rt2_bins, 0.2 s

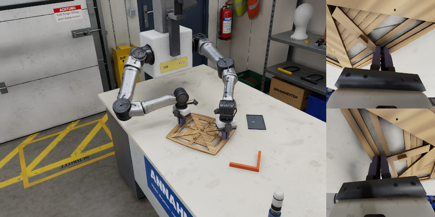R 408 -154 26, 0 0 -100, 97 24 0, 6. L 650 -38 27, 0 1 -100, 38 93 1, 6. Base. Camera 1524 -851 896, -77 40 -51, 49 87 -6

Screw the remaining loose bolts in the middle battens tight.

0 128 128 129 128 128 124 208 128 128 128 128 128 125 208 128 128 128
